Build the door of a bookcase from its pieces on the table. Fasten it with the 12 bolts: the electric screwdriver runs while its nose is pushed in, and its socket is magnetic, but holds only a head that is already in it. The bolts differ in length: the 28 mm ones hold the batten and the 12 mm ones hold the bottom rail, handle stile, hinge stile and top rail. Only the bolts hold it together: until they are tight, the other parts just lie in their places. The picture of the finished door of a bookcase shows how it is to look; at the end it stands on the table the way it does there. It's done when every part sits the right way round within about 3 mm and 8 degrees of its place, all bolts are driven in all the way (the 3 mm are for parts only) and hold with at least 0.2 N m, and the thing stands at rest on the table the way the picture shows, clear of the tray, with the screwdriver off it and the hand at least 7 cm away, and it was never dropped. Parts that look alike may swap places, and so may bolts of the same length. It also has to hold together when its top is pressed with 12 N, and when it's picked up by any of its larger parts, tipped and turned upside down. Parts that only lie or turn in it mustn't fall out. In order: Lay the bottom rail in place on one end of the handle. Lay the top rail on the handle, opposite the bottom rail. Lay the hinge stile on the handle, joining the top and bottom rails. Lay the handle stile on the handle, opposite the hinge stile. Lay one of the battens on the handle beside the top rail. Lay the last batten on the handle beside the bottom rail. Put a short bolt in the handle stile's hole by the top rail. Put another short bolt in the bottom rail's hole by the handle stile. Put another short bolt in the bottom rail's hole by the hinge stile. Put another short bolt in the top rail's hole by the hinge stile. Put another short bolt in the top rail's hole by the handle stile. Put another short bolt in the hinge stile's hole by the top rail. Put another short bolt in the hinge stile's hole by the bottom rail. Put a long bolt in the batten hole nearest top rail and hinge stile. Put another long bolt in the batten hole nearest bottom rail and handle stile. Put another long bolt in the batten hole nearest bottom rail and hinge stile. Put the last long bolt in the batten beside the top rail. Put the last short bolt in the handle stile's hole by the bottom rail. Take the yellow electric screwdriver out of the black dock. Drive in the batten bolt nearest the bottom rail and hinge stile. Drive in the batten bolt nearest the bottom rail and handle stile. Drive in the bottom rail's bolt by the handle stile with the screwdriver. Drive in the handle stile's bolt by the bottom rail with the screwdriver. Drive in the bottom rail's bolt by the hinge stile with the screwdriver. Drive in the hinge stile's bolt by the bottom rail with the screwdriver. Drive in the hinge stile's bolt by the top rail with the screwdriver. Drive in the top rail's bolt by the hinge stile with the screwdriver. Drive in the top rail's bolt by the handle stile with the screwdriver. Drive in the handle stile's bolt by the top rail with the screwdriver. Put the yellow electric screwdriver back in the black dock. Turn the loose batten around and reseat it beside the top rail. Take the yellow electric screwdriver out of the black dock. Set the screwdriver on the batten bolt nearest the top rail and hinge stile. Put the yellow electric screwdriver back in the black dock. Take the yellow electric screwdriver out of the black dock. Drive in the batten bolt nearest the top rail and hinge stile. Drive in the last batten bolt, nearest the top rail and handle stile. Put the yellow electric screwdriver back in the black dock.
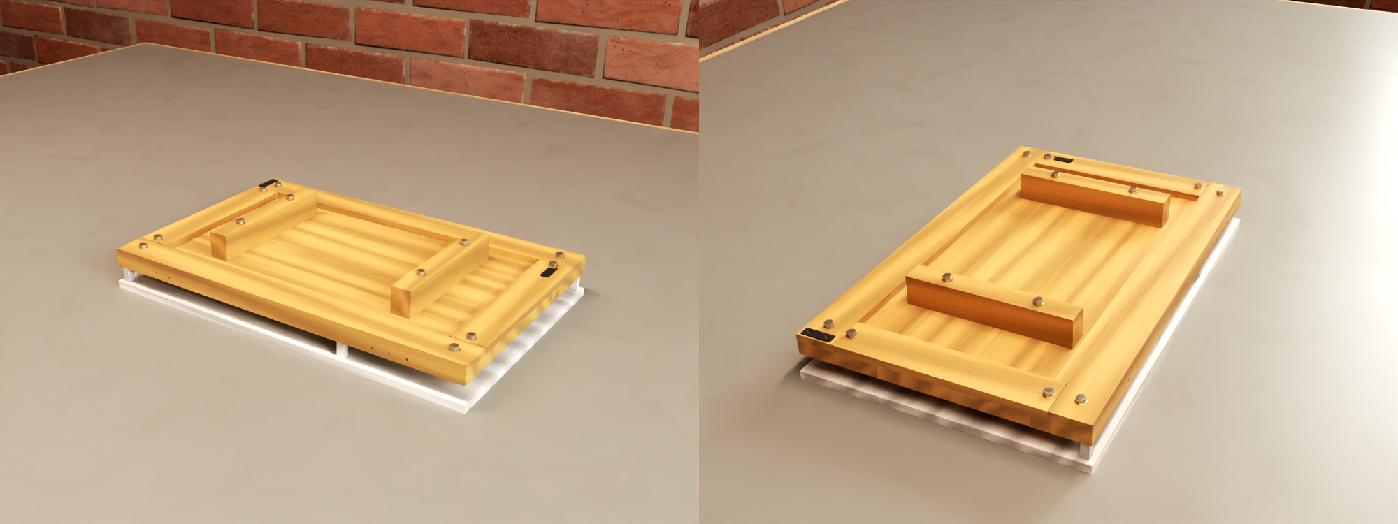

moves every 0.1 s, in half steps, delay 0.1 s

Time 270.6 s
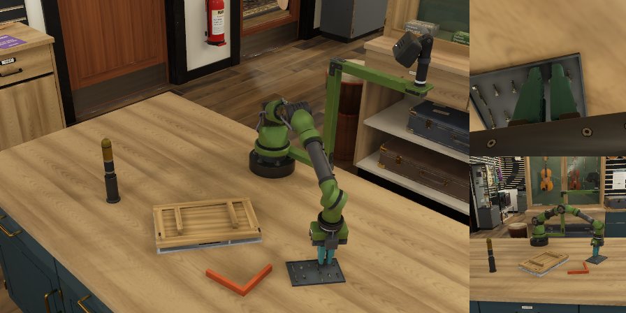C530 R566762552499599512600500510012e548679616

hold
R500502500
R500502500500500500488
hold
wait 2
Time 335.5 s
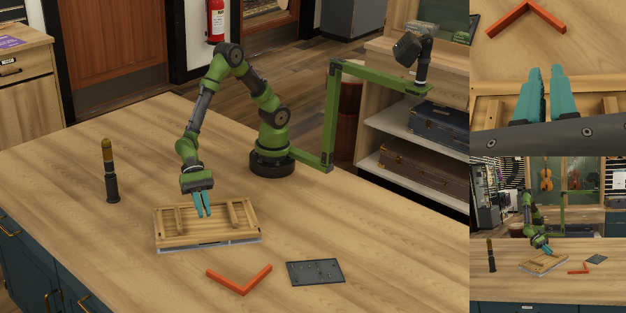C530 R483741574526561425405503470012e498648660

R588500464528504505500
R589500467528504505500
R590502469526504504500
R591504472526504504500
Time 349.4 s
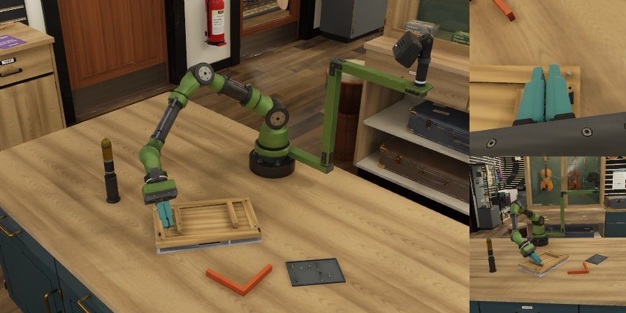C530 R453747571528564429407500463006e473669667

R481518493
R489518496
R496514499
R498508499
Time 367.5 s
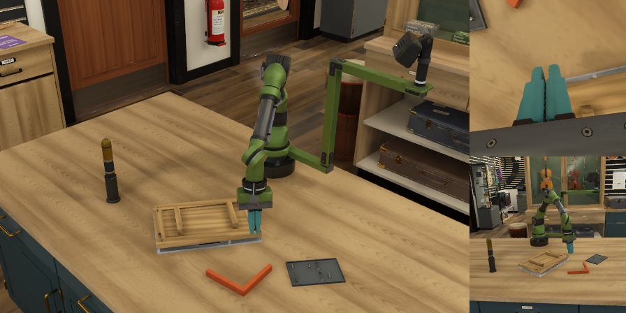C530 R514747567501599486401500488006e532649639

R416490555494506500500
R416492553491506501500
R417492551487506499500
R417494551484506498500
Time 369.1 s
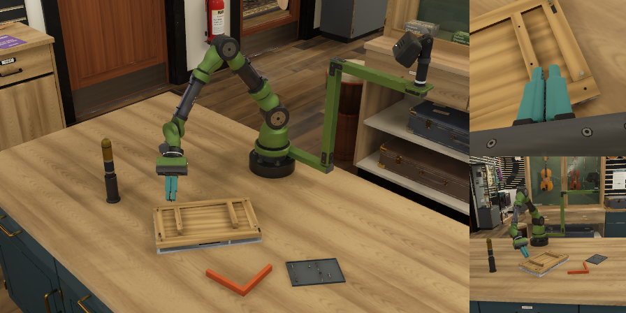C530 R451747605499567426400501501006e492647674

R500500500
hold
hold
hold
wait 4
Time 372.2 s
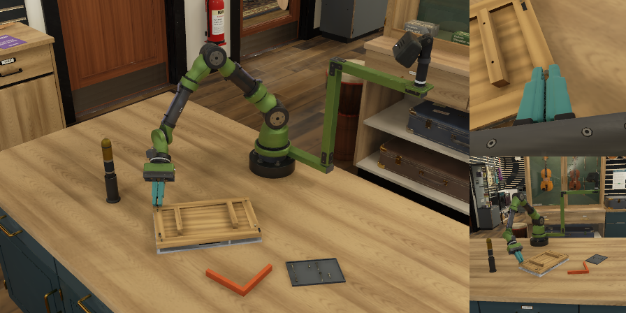C530 R441752606499565424400500502006e484654674

R501502496
R502502494
R502504494
R502504494
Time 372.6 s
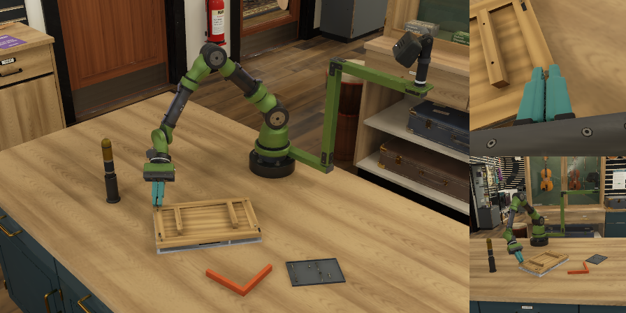C530 R441752605498565424400500502006e484654674

R501502496498500499500
R499500497496500499500
hold
R500502496
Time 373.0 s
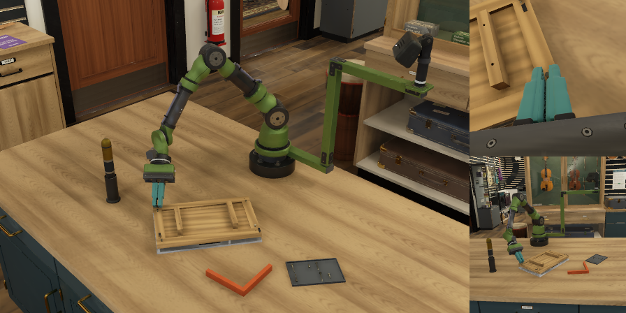C530 R442753605499564423400500502006e484655674

hold
hold
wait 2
R501502498489500500500
R500500500476500501500
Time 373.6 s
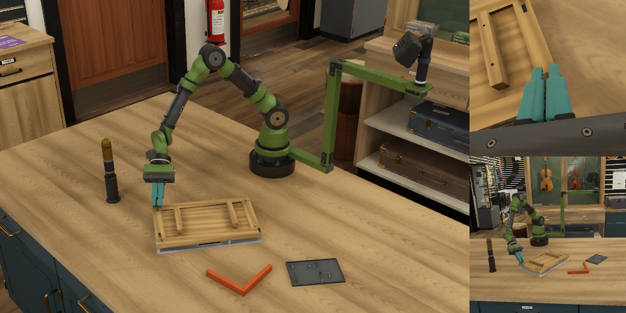C530 R441753605499564423400500502006e483655674

R499500502466498499500
R501500503463498500500
R500500504463500500500
R500502504465500501500
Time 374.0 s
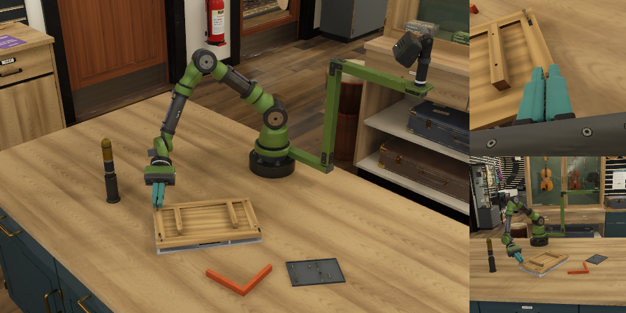C530 R441752606499543410400500501006e477661681

R500500504474500500500
hold
hold
hold
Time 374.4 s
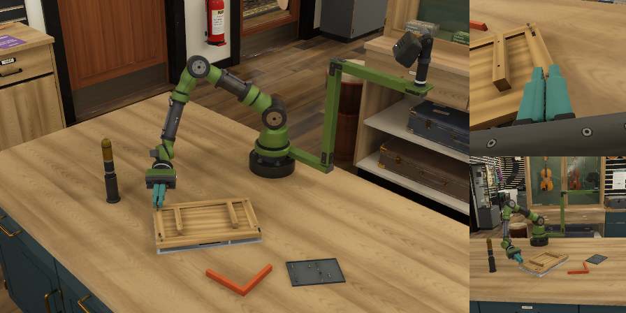C530 R442752606499529404400500501006e471668687

hold
hold
hold
hold
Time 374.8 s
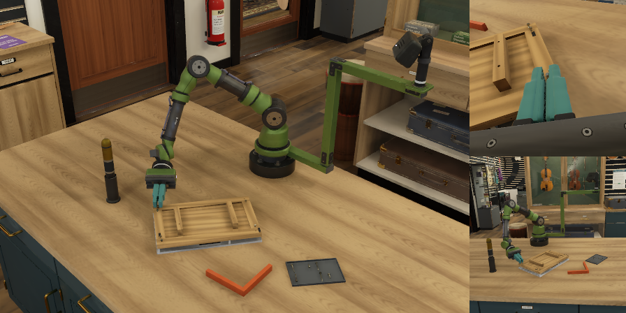C530 R442752606499529404400500501006e471668687

hold
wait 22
R500500500498500499515
R500500500498500499504
R500500500500500500500
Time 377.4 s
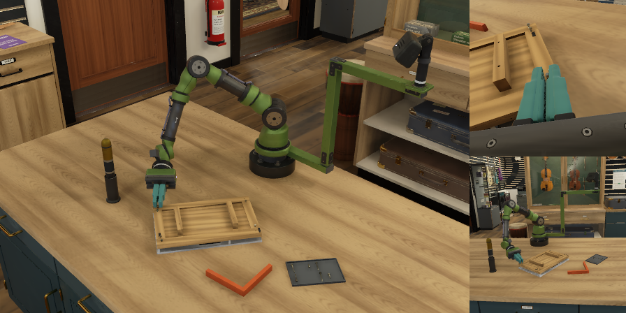C530 R442752606499528404400501501006e471668687

R499496502
R501492503
R500486506
R501482507
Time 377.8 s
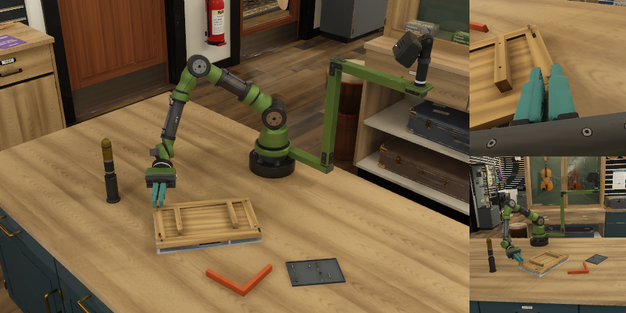C530 R442751607499529404400501501010e471668688

R500486504
R501490496502500501500
R508488486504500500500
R519484473509500499500
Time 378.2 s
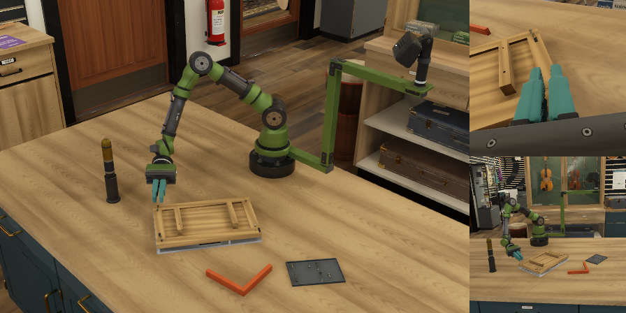C530 R442748607499530404400500501010e473665688

R530482456515498500500
R541482441522498500500
R549482431525498501500
R555482427528498500500
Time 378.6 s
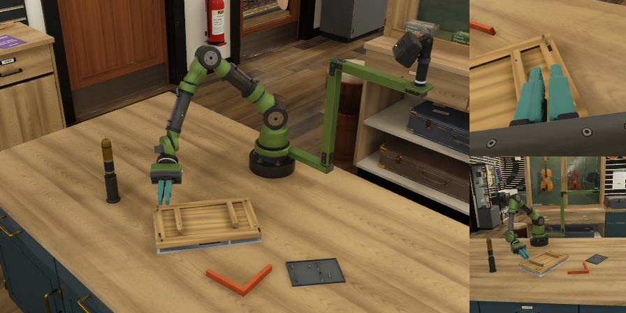C530 R449744596500541409400501500010e480658680

R561484428528498500500
R567486430528498500504
R570490433528498500500
R573492436528498500500
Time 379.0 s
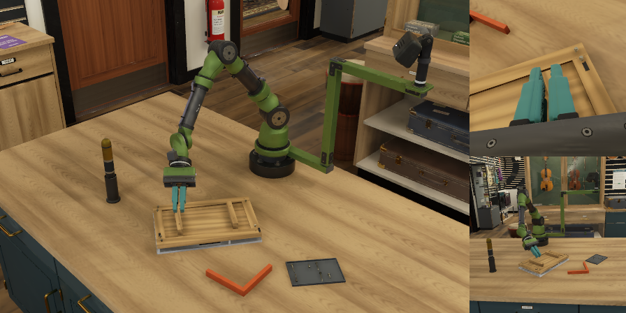C530 R463741581501559420400500499011e492649669

R576496440528498500497
R579500443527498502500
R582502447525500501500
R585504450526500500500
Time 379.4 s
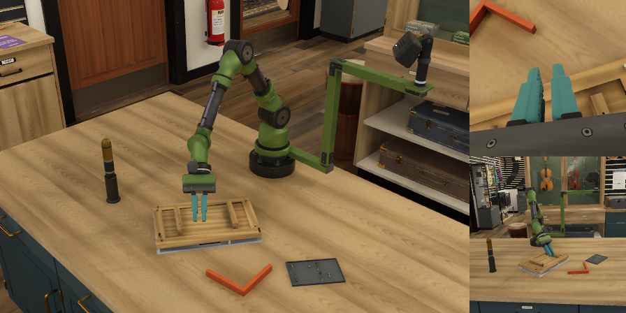C530 R479741568502575434400499497014e504646658

R588504453528500500500
R591502457528498500500
R593504462528498500500
R594506464528500500500
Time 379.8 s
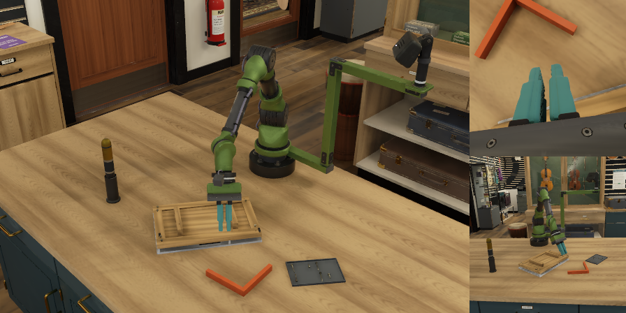C530 R498741558502586450400500495011e522646646

R594508469525500501500
R595510473525498501504
R595514478525498501500
R596516480525498501500
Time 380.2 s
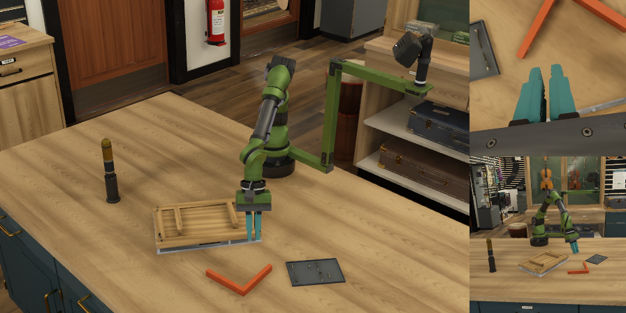C530 R518743552501595468400500494011e537651637

R597518485525498501500e533536466
R595520488525498501500e520538467
R594522492523498501497e519542464
R591524493523498501500e519546464
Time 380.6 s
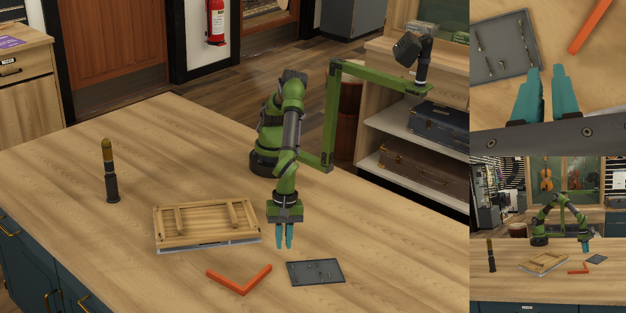C530 R538747549500599486400499493015e545659629

R575526496519498501500
R558528495514498501507e513542473
R536528495
R517524496504500500500
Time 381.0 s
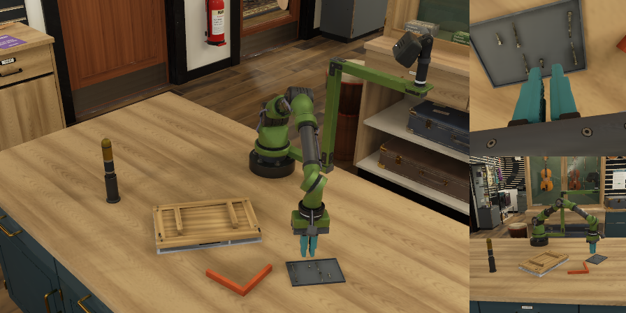C530 R554753548499600499400499492012e549669622

R507514499
hold
hold
hold
hold
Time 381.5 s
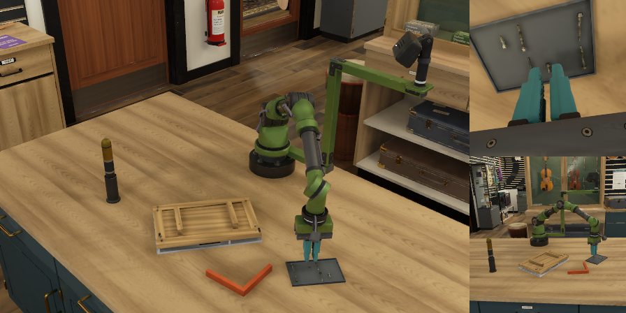C530 R555755547499600501400499492012e550672620

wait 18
R501506498500502500500
R500514496500504500500
R501524492498504499500
R502528490498506499500
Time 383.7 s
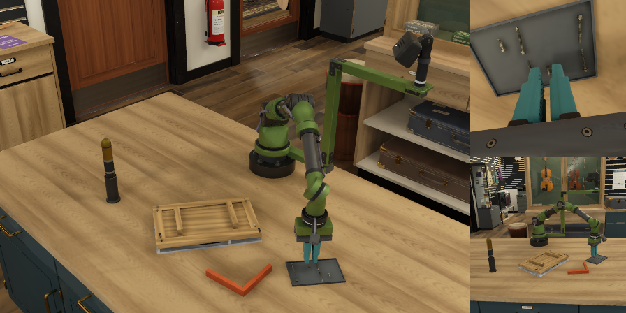C530 R555757547499600500400499493012e550673620

R501528492
R500524496
R501518498
R500512500
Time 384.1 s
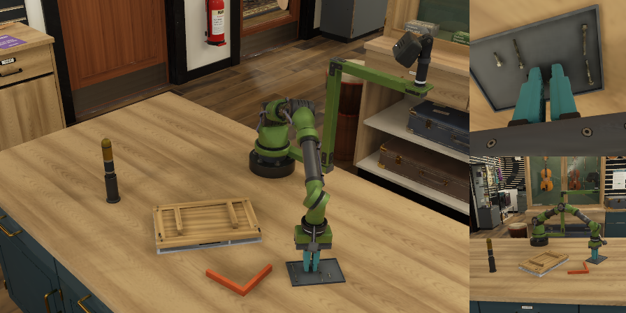C530 R555763545500600500400500496012e550677618

hold
R500502500
R500500500500500500488
hold
R500500500
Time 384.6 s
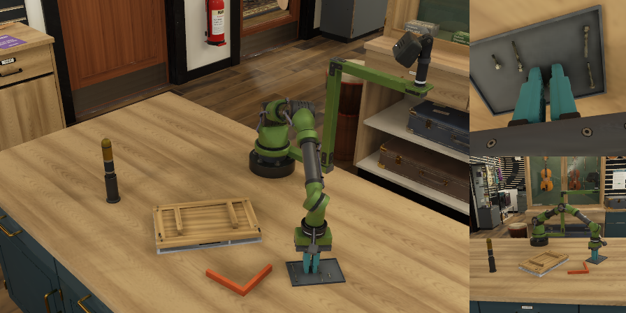C530 R555764545500600500400500496012e550678617

hold
hold
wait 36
R500496500
R500490500
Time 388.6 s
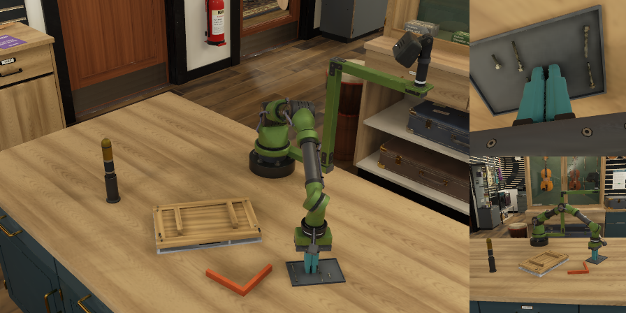C530 R555764545500600500400500496006e550678617

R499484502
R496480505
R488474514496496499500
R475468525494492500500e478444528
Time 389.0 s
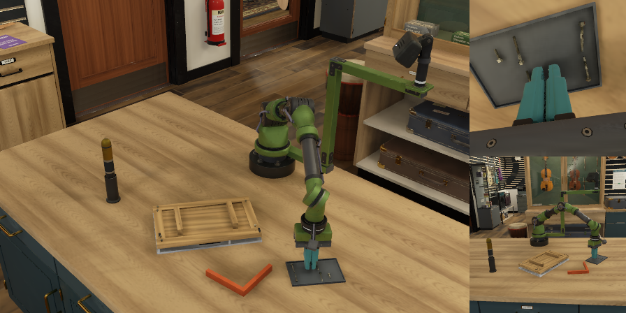C530 R554760546500600499400500495006e550676618

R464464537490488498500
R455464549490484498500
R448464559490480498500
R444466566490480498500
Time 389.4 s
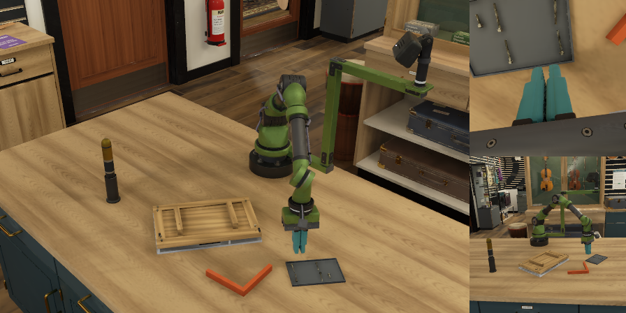C530 R546753555502600492401500485007e544661627

R438472568492480499500
R438478568494478498500
R438484568494478498500
R440486569493478497500
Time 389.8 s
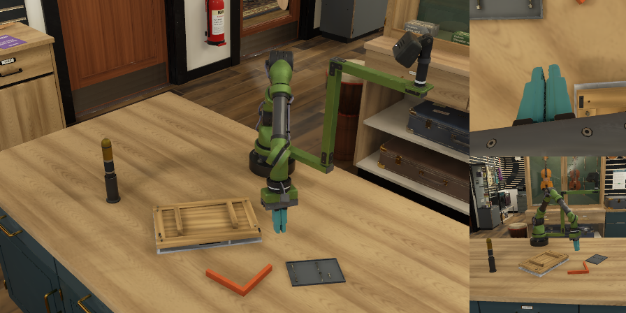C530 R533747569505599486405500469006e536648641

R441488571491478496500
R442490569488478493500
R442492565484478491500
R446496560481480488500
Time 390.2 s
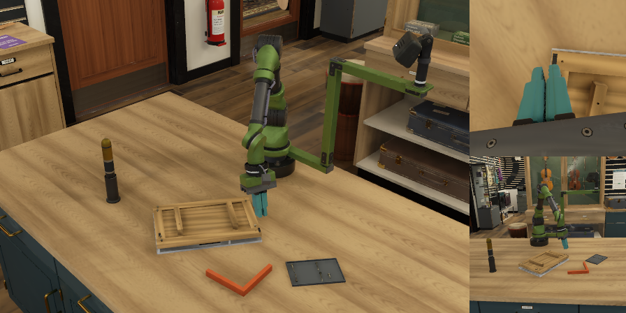C530 R520744584512597478411500454006e528640654

R452500556478480485500
R456504551477482482500
R461506545475484481500
R465508540473484481500
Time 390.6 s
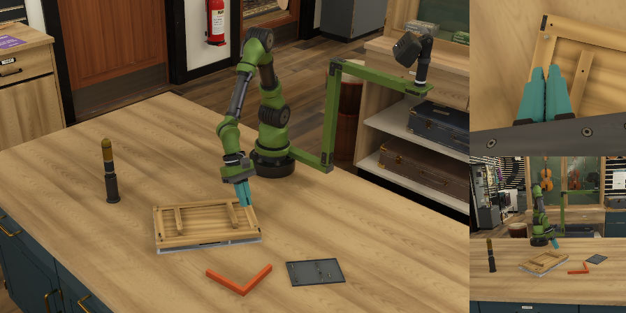C530 R510745596526590465418502443006e521638665

R470508538474486479500
R471508534476488480500
R475508529476488480500
R479506526477488482500
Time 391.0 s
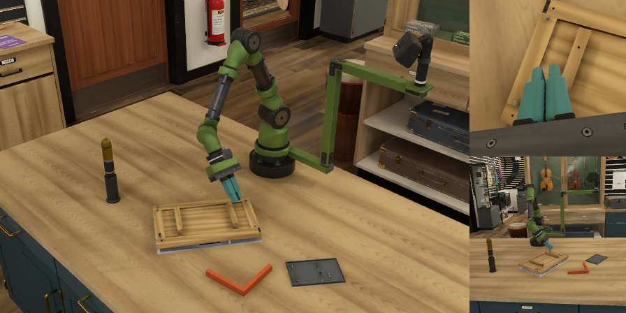C530 R504746604543576452424502435006e510640668

R482504523481492484500
R487502516487494488500
R494502509493496495500
hold
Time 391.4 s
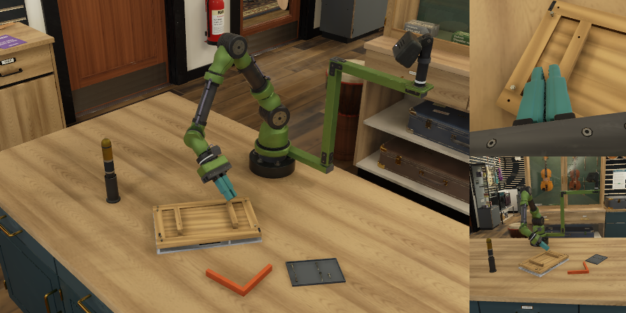C530 R500747608553565446428501431006e500644669

hold
hold
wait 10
R504500506
R510502513
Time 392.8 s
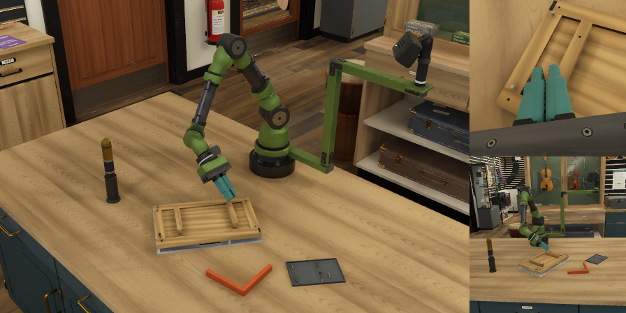C530 R500747608554565446428501430006e499645669

R523504522
R538504535
R540508540
R537514536
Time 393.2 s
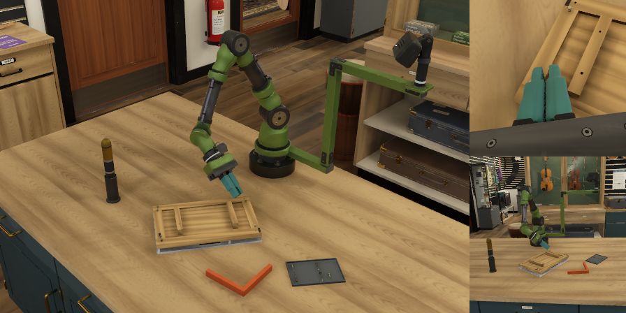C530 R506748614553565445428501431006e501643671

R528518526
R517520516
R508516507
R503512503
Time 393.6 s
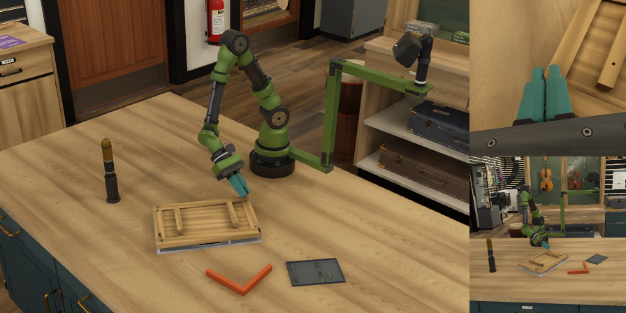C530 R511752619554565446428501430006e501643673

hold
hold
hold
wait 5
R503502499
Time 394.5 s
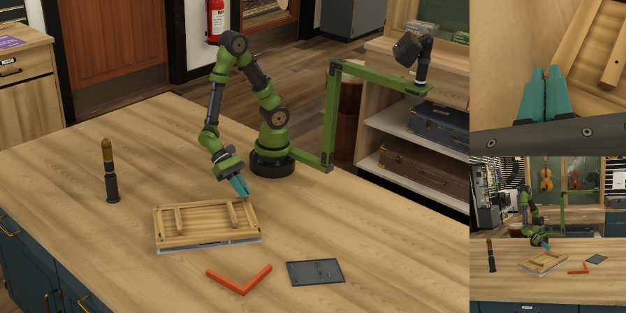C530 R512752619554564445428501431006e500643672

hold
R503504497
R503504497
R506504496
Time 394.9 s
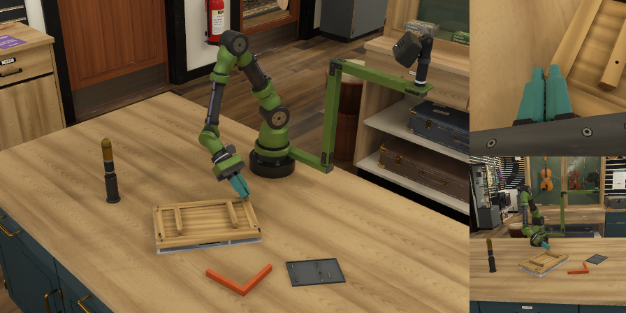C530 R512752619553565446428501431006e501643672

R506504496499500497500
R506504496
R503504497499500497500
hold
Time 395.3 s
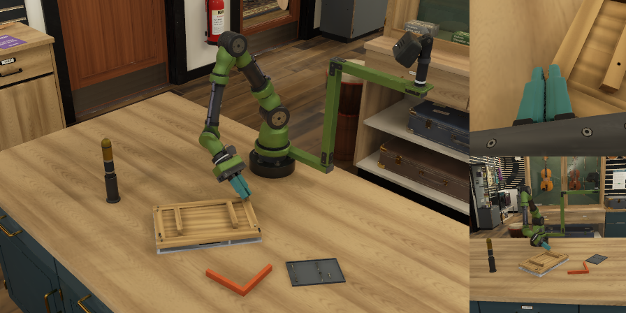C530 R512753619554564445428502431006e500644672

hold
hold
hold
hold
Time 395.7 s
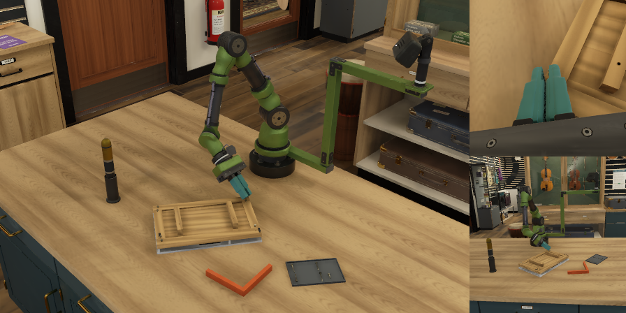C530 R512753619554564445428502431006e499644672

R501500498492500493500
R498500499483500484500
R497500501477500478500
R495500502474500474500e421554525
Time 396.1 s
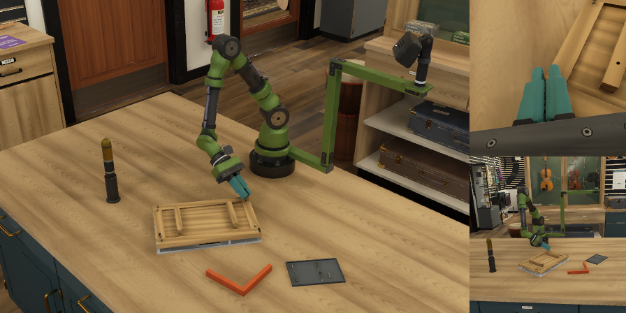C530 R512752619559555440428502431006e495646673

R497500503474500474500
R496502505474500474500
R497502503481500482500
hold
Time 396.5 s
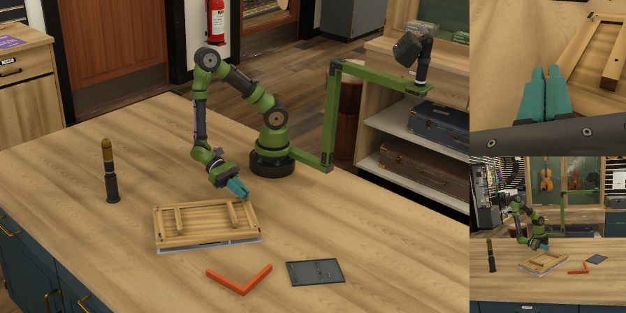C530 R511753620567530432428502430006e479658678

R500498500498500499500
R500500500
hold
hold
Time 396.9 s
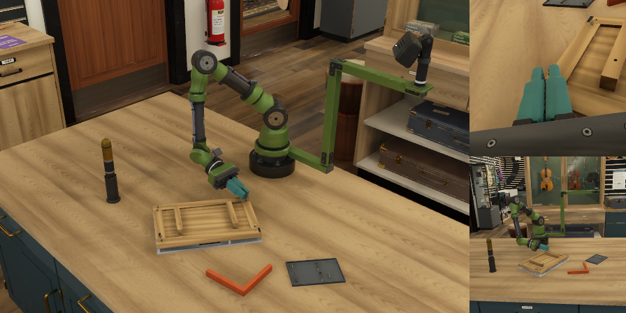C530 R511752620567528432428502430006e477661679

hold
hold
hold
hold
